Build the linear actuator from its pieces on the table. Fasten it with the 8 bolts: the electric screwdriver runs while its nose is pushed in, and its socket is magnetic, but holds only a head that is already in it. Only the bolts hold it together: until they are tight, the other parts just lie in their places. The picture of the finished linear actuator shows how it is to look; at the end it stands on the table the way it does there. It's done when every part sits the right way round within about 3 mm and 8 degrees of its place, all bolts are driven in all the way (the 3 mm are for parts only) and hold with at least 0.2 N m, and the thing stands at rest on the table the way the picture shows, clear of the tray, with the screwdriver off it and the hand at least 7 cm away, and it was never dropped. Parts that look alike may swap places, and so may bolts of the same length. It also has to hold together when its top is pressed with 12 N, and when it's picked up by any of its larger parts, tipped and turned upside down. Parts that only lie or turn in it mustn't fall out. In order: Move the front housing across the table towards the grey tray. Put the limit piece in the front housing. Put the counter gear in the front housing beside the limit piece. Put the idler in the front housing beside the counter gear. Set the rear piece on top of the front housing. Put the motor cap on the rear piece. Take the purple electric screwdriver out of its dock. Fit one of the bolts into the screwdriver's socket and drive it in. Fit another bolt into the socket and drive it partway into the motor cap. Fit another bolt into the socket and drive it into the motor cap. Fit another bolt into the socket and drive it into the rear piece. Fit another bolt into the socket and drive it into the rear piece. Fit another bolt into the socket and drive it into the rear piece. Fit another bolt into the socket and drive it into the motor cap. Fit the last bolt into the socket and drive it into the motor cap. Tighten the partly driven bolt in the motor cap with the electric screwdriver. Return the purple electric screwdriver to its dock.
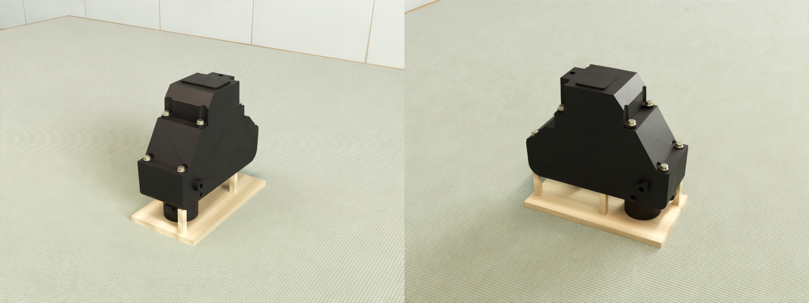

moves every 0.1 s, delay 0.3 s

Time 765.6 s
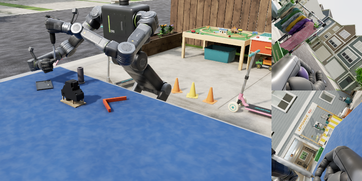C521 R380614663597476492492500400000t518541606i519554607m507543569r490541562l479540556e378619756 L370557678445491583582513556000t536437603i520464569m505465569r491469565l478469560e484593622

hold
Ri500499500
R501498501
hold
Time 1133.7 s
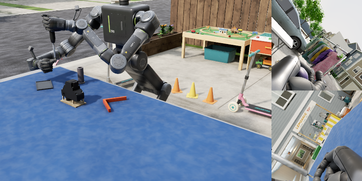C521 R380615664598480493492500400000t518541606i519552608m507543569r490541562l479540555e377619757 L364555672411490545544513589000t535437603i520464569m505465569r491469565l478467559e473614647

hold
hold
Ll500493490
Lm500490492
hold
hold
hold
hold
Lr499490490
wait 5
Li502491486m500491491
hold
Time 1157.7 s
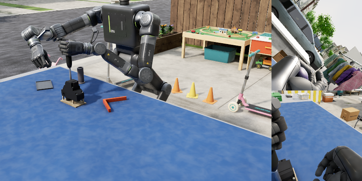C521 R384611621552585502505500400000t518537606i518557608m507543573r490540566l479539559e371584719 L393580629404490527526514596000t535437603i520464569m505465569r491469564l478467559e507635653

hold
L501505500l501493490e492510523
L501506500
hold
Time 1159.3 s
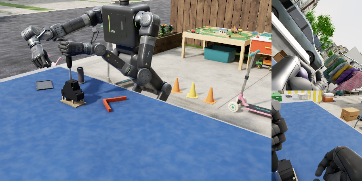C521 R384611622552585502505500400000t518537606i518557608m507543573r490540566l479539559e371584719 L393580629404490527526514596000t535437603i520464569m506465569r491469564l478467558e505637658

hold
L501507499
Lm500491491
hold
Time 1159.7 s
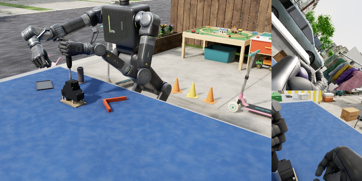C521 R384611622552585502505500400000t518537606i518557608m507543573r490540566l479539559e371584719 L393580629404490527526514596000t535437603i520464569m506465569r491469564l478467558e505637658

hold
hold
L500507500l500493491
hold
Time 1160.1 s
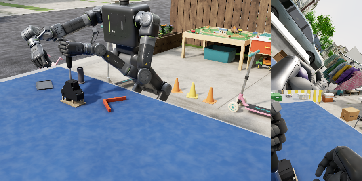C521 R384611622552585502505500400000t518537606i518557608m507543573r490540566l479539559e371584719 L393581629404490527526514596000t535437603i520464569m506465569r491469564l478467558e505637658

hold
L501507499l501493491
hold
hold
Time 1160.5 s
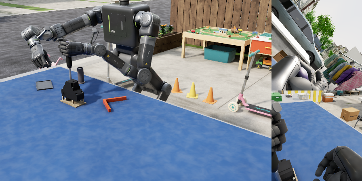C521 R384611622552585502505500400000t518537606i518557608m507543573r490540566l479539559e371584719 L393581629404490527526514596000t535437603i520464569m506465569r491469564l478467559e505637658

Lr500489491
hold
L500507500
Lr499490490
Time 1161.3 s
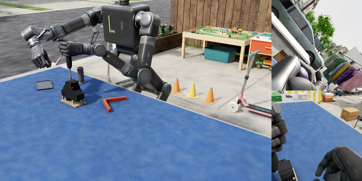C521 R384611622552585502505500400000t518537606i518557608m507543573r490540566l479539559e371584719 L393581629404490527526514596000t535437603i520464569m506465569r491469565l478467559e505637658

hold
Lr498490490
Lm499490492
L500507500
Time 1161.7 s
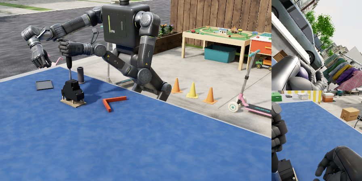C521 R384611622552585502505500400000t518537606i518557608m507543573r490540566l479539559e371584719 L393581629404490527526514596000t535437603i520464569m506465569r491469565l478467559e505637658

hold
Ll500494490
Ll499491489
Lm500491491r499490489
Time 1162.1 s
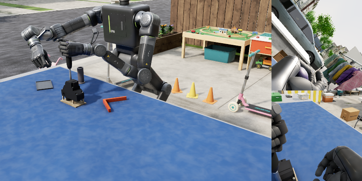C521 R384611622552585502505500400000t518537606i518557608m507543573r490540566l479539559e371584719 L393581629404490527526514596000t535437603i520464569m505465569r491469565l478467559e505637658

hold
L500490500
L499468502e488490483
L500459503e488484473
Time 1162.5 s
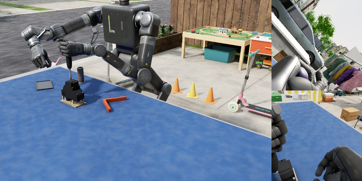C521 R384611622552585502505500400000t518537606i518557608m507543573r490540566l479539559e371584719 L393581629404490527526514596000t535437603i520464569m505465569r491469565l477467559e505637659

L502465504e494483472
L502482503l500491489
L502492501
L501497501i502491486r500490490
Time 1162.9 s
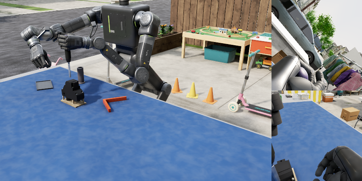C521 R383611621552585502505500400000t518537606i518557608m507543573r490540566l479539559e371584719 L392571630404490527526512596000t535437603i520464569m505465569r491469564l477467558e502634653

hold
hold
hold
hold
hold
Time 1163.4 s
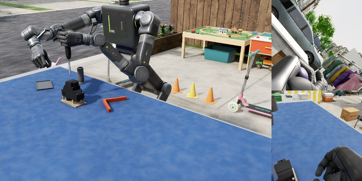C521 R383611621552585502505500400000t518537606i518557608m507543573r490540566l479539559e371584719 L392568630404489527526513596000t536437603i520464569m505465569r491469564l477467558e501631649

Lr499490490
hold
hold
hold
Ll501491489
hold
hold
hold
hold
hold
Lm500491491
hold
hold
Li501490487
Ll500491490
hold
hold
hold
hold
hold
Lm500490492
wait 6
Lr498490490
hold
hold
Lr499490490
hold
hold
hold
hold
hold
Ll499491490
Li501491486
Lr500490490
hold
Lm500491491l500491490
hold
hold
hold
hold
Lr499490490
hold
hold
Li502491486
hold
hold
Ll501491489
hold
Lm500490492
hold
hold
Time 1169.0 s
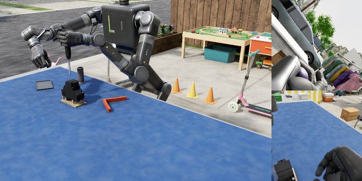C521 R383611621552585502505500400000t518537606i518557608m507543573r490540566l479539559e371584719 L392568630404489527526513596000t536437603i520464569m506465569r491469564l478467558e501631650

hold
hold
hold
hold
Ll500491490
Li501490487
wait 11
R501498501 L502498499
R501496500 L505498497499499499500m500491491
R501493500 L509499492499497499500
R502489499 L513500488499495499500e508502499
R502486499 L515501485499494500500
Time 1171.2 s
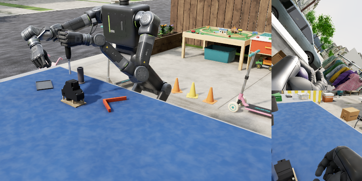C521 R383611621552585502505500400000t518537606i518557608m507543573r490540566l479539559e371584719 L393568629404489527526513596000t535437603i520464569m506465569r491469564l478467558e501631649

R502482499 L516500484499494500500
R501481499 L516500484499494499500e509502500
R501483499 L516500484499494499500e509501499
R501487500 L514500486500494500500l499491490
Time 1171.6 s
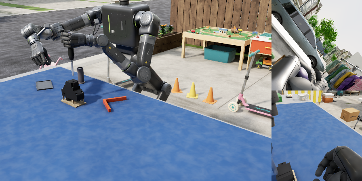C521 R384607621552585502505500400000t518537606i518557608m507543573r490540566l479539559e371582718 L397568624403489521519514597000t535437603i520464569m506465569r491469564l478467558e504632649

R501490500 L511499489500495500500e506501500
R501493501 L507499494
R501497501
Ll500491490
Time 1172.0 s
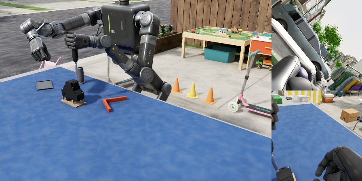C521 R384601620552585502505500400000t518537606i518557608m507543573r490540566l479539559e371579717 L403569617401489513511514598000t535437603i520464569m506465569r491469564l477467558e508633650

hold
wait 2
Lr498490491
Li502491486
L501498501
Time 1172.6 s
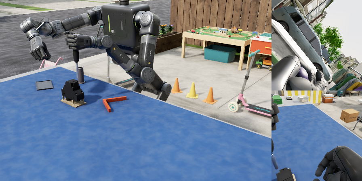C521 R384600620552585502505500400000t518537606i518557608m507543573r490540566l479539559e371578717 L404569616401489512510514599000t535437603i520464569m506465569r491469565l477467558e509633650

hold
Lr499490490
Lm499490492
hold
hold
Lr500490490l501491489
hold
hold
Lm500490491
Li501491486
hold
hold
hold
hold
Lr499490490
hold
Lm500490492
hold
hold
Ll500491490
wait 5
Lm501491491
hold
hold
hold
Lm500490491
hold
L501499502
L503502503
L503506504m499490491
L502511502
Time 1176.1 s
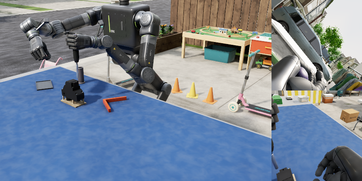C521 R384600620552585502505500400000t518537606i518557608m507543573r490540566l479539559e371578717 L404569616401489512510514599000t536437603i520464569m506465569r491469565l478467558e509633650

L501513501
L501515501
L500513501
L499509501i501490487
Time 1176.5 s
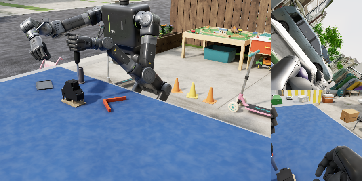C521 R384600620552585502505500400000t518537606i518557608m507543573r490540566l479539559e371578717 L405572617401489512510514599000t536437603i520464569m505465569r491469565l478467558e511634652

L498504501m500490492r498490490
L499501502l499491489
hold
Lr499490490
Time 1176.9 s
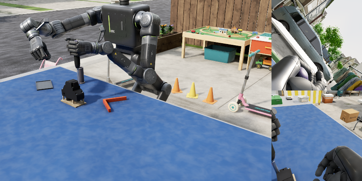C521 R384600620552585502505500400000t518537606i518557608m507543573r490540566l479539559e371578717 L405578616401489512510514599000t535437603i520464569m505465569r491469565l478467558e513636655

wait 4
Ll500491489
Lr500490490
hold
hold
hold
Lm500491491l501491489
Li502491486
hold
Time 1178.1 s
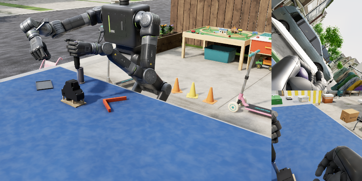C521 R384600620552585502505500400000t518537606i518557608m507543573r490540566l479539559e371578717 L405578616401489512510514599000t535437603i520464569m505465569r491469564l478467558e513636656

hold
hold
Lr499490490
hold
hold
Ll500491490
hold
hold
hold
Lm500490492
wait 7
Li501490487
hold
hold
hold
Lr498490490
hold
hold
L500499501
L499500501r499490490
hold
L500500502
Lm500491491
L501500501
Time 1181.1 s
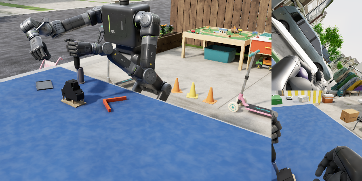C521 R384600620552585502505500400000t518537606i518557608m507543573r490540566l479539559e371578717 L404578616401489512510514599000t535437603i520464569m506465569r490469564l478467558e512636656

hold
L501499500
Lr500490490
hold
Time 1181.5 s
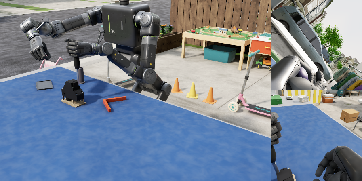C521 R384600620552585502505500400000t518537606i518557608m507543573r490540566l479539559e371578717 L404579617401490512510514598000t535437603i520464569m506465569r491469564l478467558e513637656

hold
hold
hold
hold
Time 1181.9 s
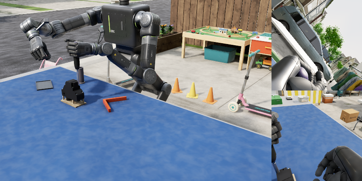C521 R384600620552585502505500400000t518537606i518557608m507543573r490540566l479539559e371578717 L404579617401490512510514598000t535437603i520464569m506465569r491469564l478467558e513636656

hold
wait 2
Lr499490490
Le476511533
Ll499491490
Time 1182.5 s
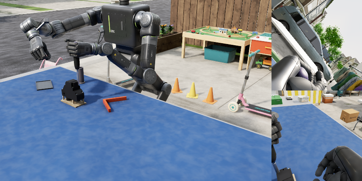C521 R384600620552585502505500400000t518537606i518557608m507543573r490540566l479539559e371578717 L404579617401490512510514599000t535437603i520464569m506465569r491469564l478467558e513637656

Li502491486
hold
Lm499490492l500491490
hold
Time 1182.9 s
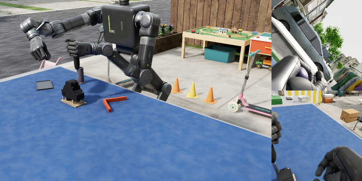C521 R384600620552585502505500400000t518537606i518557608m507543573r490540566l479539559e371579717 L404579617401490512510514598000t535437603i520464569m506465569r491469564l477467558e506639665

hold
hold
hold
Li501491486
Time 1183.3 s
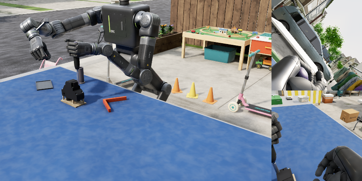C521 R384600620552585502505500400000t518537606i518557608m507543573r490540566l479539559e371578717 L404579617401490512510514599000t536437603i520464569m505465569r491469564l477467558e506639665

hold
hold
Lm500490491
Lr498490490
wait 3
Ll501491489
Lr499490491
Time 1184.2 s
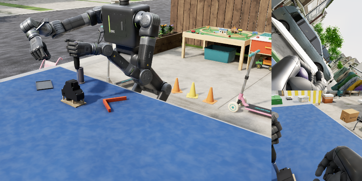C521 R384600620552585502505500400000t518537606i518557608m507543573r490540566l479539559e371578717 L404579617401490512510514599000t536437603i520464569m505465569r490469564l477467558e506639665

hold
Lm500490491
hold
Lr500490490
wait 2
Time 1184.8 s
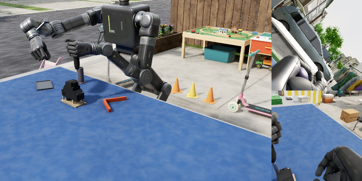C521 R384600620552585502505500400000t518537606i518557608m507543573r490540566l479539559e371578717 L404579617401490512510514599000t536437603i520464569m505465569r491469565l478467558e506639665

hold
hold
hold
hold
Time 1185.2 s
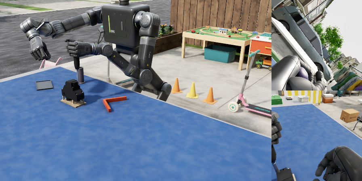C521 R384600620552585502505500400000t518537606i518557608m507543573r490540566l479539559e371578717 L404579617401490512510514598000t536437603i520464569m505465569r491469565l478467558e507639665

Lr499490490
hold
hold
L501500501l500491490
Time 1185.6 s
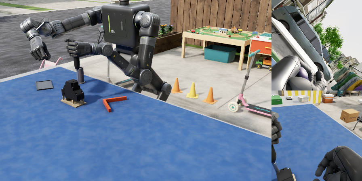C521 R384600620552585502505500400000t518537606i518557608m507543573r490540566l479539559e371578717 L404579617401490512510514598000t536437603i520464569m505465569r491469565l478467558e507639665

L501503501
L501504501
L501503501
L501505500
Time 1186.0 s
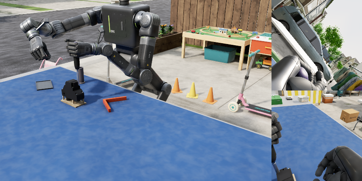C521 R384600620552585502505500400000t518537606i518557608m507543573r490540566l479539559e371578717 L404579617401490512510514598000t536437603i520464569m505465569r491469565l478467558e507639665

L500505500i501490487
L501505500m500490492
L501505500
hold
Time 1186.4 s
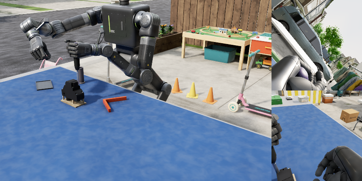C521 R384600620552585502505500400000t518537606i518557608m507543573r490540566l479539559e371578717 L404580617401490512510514598000t536437603i520464569m505465569r491469565l478467558e507639665

hold
hold
Lr498490490
hold
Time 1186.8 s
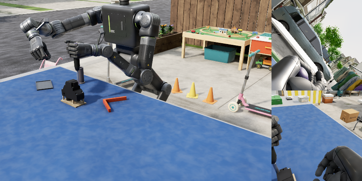C521 R384600620552585502505500400000t518537606i518557608m507543573r490540566l479539559e371578717 L404580617401490512510515598000t535437603i520464569m506465569r491469565l478467558e508640665

L501504500e492504516
L501505500r499490490
L501505500m500491491
hold
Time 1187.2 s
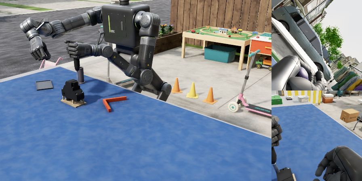C521 R384600620552585502505500400000t518537606i518557608m507543573r490540566l479539559e371578717 L404581617401490512510515598000t535437603i520464569m506465569r491469565l478467558e507640665

L501505499
L501506499
Ll499491489
hold
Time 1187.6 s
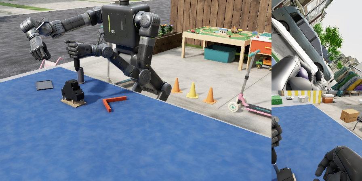C521 R384600620552585502505500400000t518537606i518557608m507543573r490540566l479539559e371578717 L404581617401490512510515598000t535437603i520464569m506465569r491469565l478467558e505640669

hold
Ll500491489
Ll500492489
hold
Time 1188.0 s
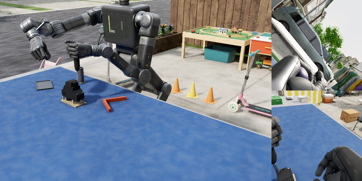C521 R384600620552585502505499400000t518537606i518557608m507543573r490540566l479539559e371578717 L404581617401490512510515598000t535437603i520464569m506465569r491469565l477467558e505640669

Li502491486
hold
L501506500
Lr499490490
